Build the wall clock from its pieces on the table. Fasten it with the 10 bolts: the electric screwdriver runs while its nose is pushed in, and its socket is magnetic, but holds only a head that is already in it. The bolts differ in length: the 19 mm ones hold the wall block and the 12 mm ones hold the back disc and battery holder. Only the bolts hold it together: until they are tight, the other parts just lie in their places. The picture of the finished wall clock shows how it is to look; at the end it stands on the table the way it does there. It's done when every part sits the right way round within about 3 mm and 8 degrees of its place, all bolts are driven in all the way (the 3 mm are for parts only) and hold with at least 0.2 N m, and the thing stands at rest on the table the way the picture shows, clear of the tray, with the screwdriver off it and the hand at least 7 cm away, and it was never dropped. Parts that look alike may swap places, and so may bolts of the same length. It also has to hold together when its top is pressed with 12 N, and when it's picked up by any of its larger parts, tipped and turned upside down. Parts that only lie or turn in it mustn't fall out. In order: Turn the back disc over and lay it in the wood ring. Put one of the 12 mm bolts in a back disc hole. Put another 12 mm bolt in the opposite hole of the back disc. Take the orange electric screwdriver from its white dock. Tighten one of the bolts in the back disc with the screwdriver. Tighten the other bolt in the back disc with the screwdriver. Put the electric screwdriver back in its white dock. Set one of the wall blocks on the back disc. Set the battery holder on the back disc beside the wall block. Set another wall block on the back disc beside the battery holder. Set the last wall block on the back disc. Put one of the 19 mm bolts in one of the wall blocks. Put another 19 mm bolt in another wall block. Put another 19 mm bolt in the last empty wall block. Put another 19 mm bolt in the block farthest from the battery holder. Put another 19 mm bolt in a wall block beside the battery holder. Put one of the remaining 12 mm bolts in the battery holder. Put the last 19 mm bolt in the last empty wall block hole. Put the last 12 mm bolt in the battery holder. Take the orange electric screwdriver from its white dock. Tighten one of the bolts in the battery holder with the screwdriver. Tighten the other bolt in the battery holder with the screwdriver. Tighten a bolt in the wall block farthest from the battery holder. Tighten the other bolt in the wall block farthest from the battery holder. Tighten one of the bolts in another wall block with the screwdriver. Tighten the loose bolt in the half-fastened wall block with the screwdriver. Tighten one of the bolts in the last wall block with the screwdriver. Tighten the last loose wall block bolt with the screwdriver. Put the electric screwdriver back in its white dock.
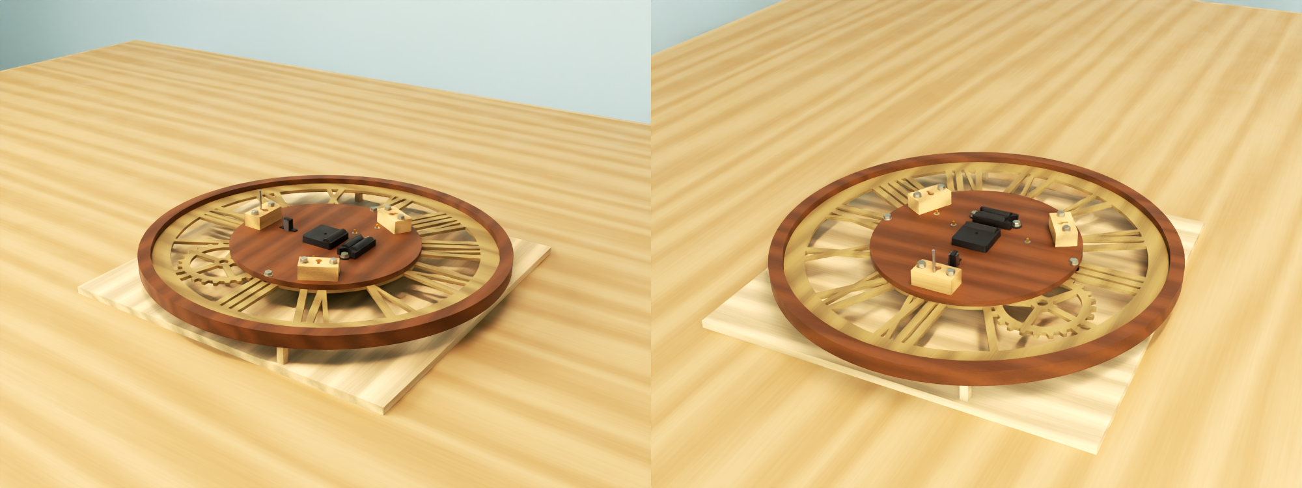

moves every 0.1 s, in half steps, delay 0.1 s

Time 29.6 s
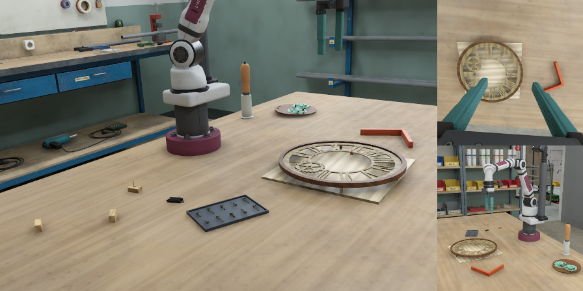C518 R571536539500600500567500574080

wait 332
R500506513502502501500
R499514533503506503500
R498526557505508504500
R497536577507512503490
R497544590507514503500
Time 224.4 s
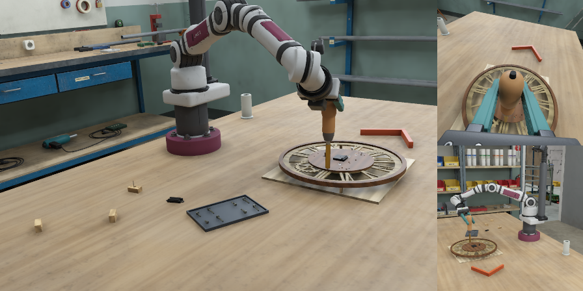C518 R562563500540551576589500454034

hold
R500508500
hold
hold
hold
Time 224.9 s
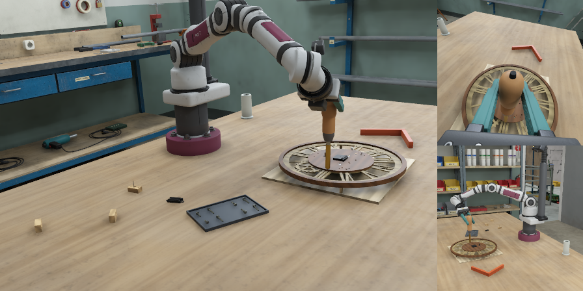C518 R562564500539551576589501454034

R499508502
hold
hold
hold
hold
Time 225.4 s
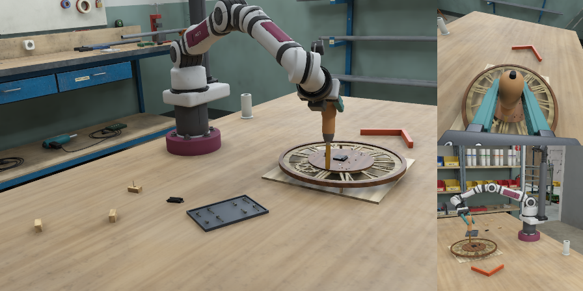C518 R562564500540551576589500454034

R500508500
hold
hold
hold
hold
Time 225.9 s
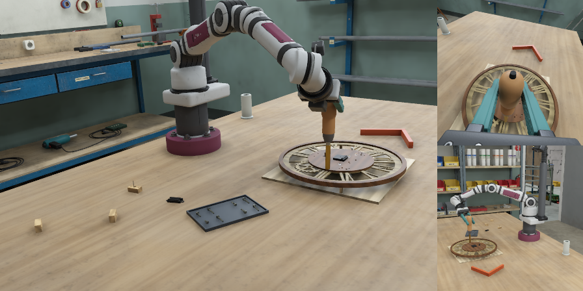C518 R562564500539551577589501454034

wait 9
R502506501
R503500503497500503500
R508496506495500506500
R514502511493500512500
R520506514490500515500
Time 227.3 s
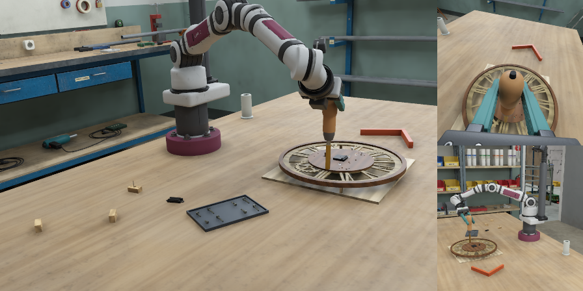C518 R563563500538553576589502454034

R521508515488500518500
R523510516488500518500
R523512516488500518500
R523512513489502520500
R521512512488502518500
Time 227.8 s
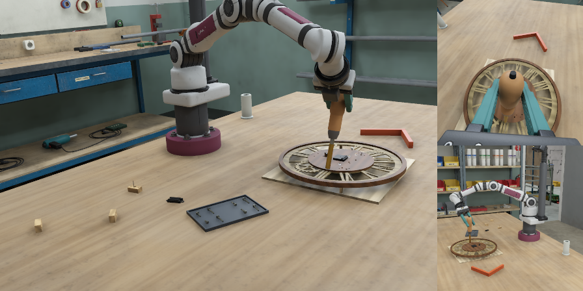C518 R569565504528566569588511454034

R517512511490502515500
R512506507493500512500
R507498503497500507500
R503486503
R502478501499500502500
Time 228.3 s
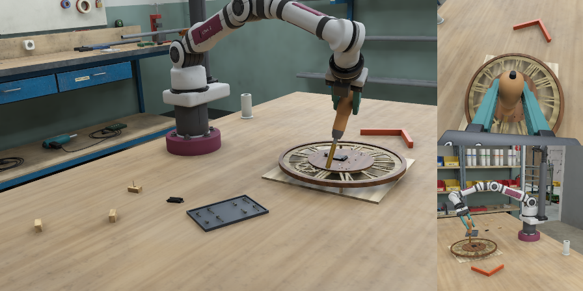C518 R573567507519574564586519452034

R500484500
hold
hold
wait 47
R500498500
R505494509503500497500
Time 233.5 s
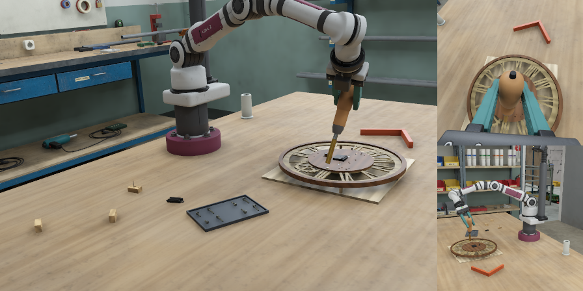C518 R573564507519575564586519452034

R512486520503500493500
R521476535508500486500
R526468547512500482500
R532462559515500479500
R534458566517500475500
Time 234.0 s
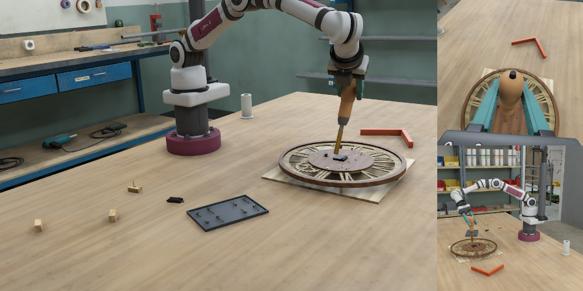C518 R578559515527567569588512453034

R534458563517500475500
R527462555515500479500
R520472542511500483500
R513480531509500489500
R507488516
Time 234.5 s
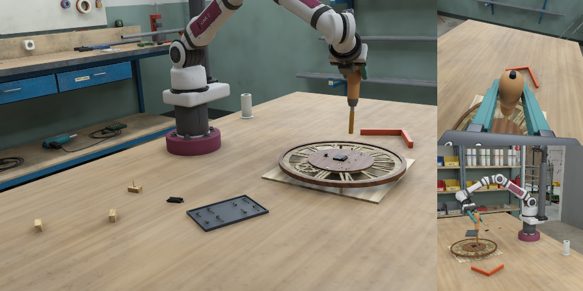C518 R585551529539552576589501454034

hold
hold
R500500500
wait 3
R500498500501500498500
hold
hold
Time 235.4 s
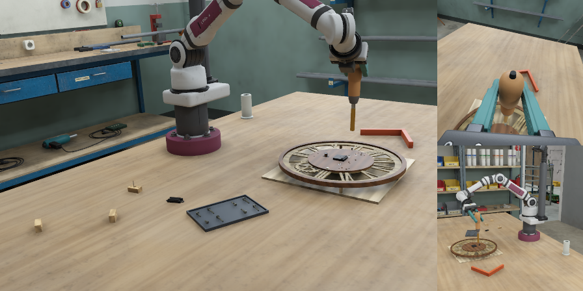C518 R586550531539551577589501454034

hold
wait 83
R500502500
R500510500
R498516499
R498516499
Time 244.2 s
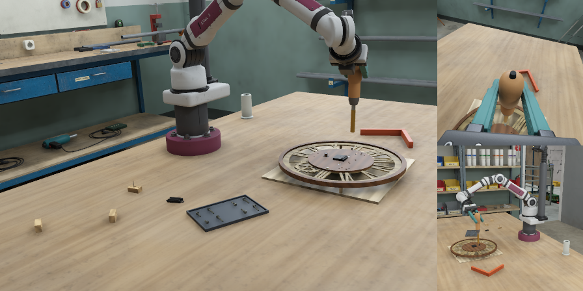C518 R586551531539550577589501454034

R501516498
R501516498
R501516498
R498516499
R498516499
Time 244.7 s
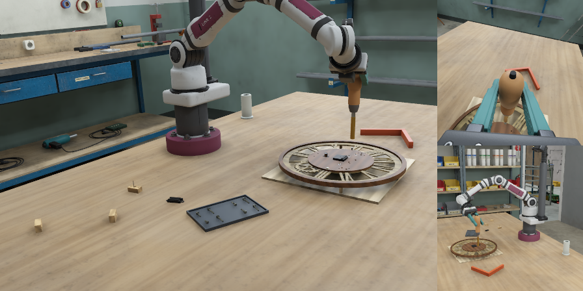C518 R586556531539550577589501454034

R498516499
R500518500
R500518500
R501514498
hold
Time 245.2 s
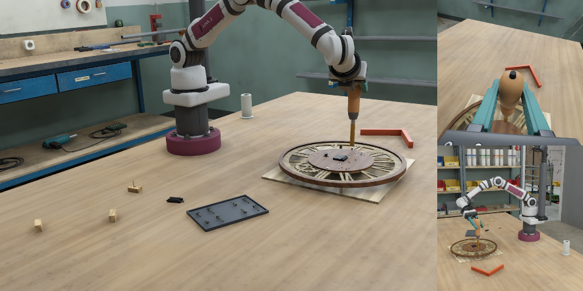C518 R586560531539550577589501454034

hold
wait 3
R498500499
R497500497
hold
R498498499
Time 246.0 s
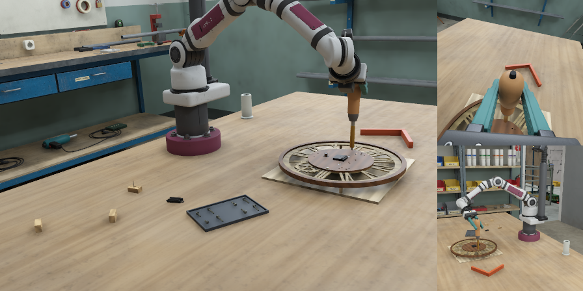C518 R585561530539550577589501454034

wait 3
R500502500
R500506500
R500508500
R500510500
hold
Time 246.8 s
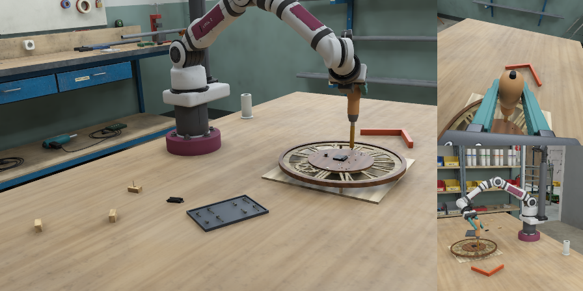C518 R585562530539550577589501454034

hold
R500506500
hold
R498508499
hold
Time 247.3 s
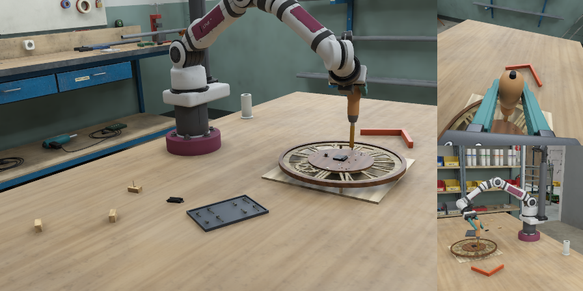C518 R586562530540549578589501454034

hold
hold
R500508500
hold
hold
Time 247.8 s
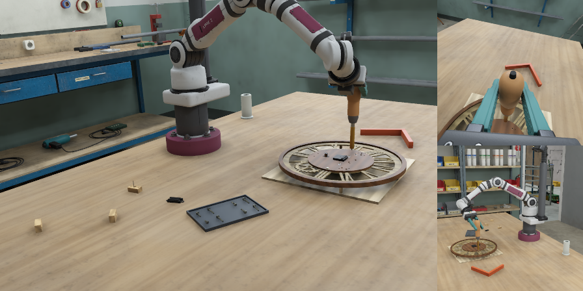C518 R585562530540550577589501454034

R498506499
R498508499
hold
hold
hold
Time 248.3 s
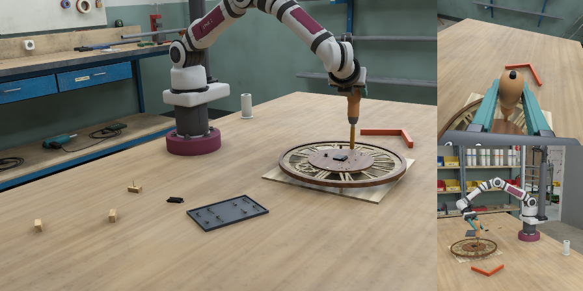C518 R585563530540549577589501454034

hold
R497508500
hold
hold
R500506500
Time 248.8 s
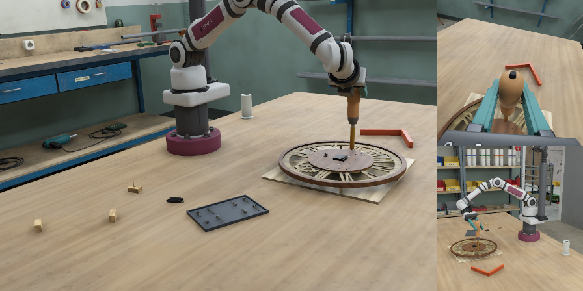C518 R585563530540549577589500454034

R500508500
hold
hold
hold
R498508499
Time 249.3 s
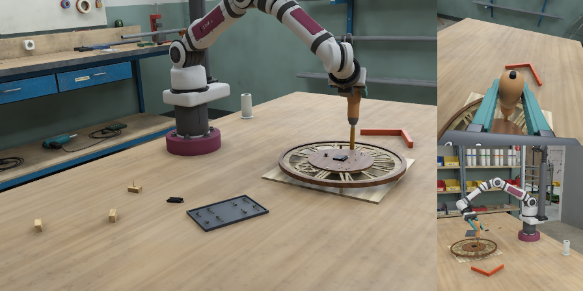C518 R585563530540550577589501454034

hold
hold
hold
hold
hold
